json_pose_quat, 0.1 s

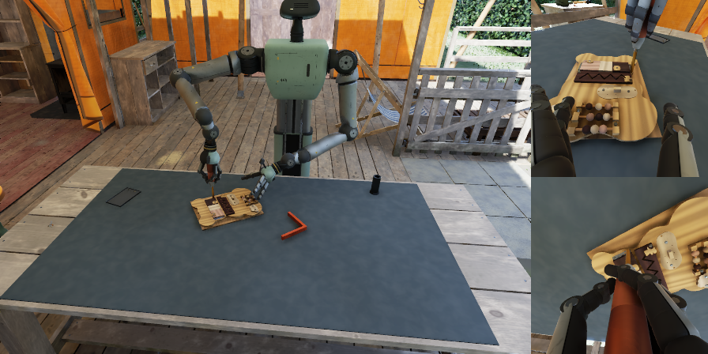R 438 -393 137, 15 -9 -98, -9 99 -10, 24, tips 0 -11 142, 23 -11 142, 0 31 147, -23 -4 144. L 393 -209 84, 39 -82 -42, -90 -43 0, 126, tips 0 76 145, 23 -102 130, 0 -74 147, -23 -102 129. Base. Camera 1802 8 987, -85 -8 -52, -9 100 0
{"right": {"position": [0.438, -0.393, 0.137], "rotation": [0.074, -0.049, 0.995, -0.047], "gripper": 0.024, "thumb": [0.000, -0.011, 0.142], "index": [0.023, -0.011, 0.142], "middle": [0.000, 0.031, 0.147], "ring": [-0.023, -0.004, 0.144]}, "left": {"position": [0.393, -0.209, 0.084], "rotation": [0.290, 0.712, -0.449, 0.455], "gripper": 0.126, "thumb": [0.000, 0.076, 0.145], "index": [0.023, -0.102, 0.130], "middle": [0.000, -0.074, 0.147], "ring": [-0.023, -0.102, 0.129]}, "base": [0.000, 0.000, 0.000]}

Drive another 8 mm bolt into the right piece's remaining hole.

{"right": {"position": [0.436, -0.393, 0.132], "rotation": [0.073, -0.047, 0.995, -0.048], "gripper": 0.009, "thumb": [0.000, 0.011, 0.130], "index": [0.023, -0.009, 0.143], "middle": [0.000, -0.003, 0.136], "ring": [-0.023, -0.004, 0.145]}, "left": {"position": [0.394, -0.209, 0.084], "index": [0.023, -0.103, 0.128]}}
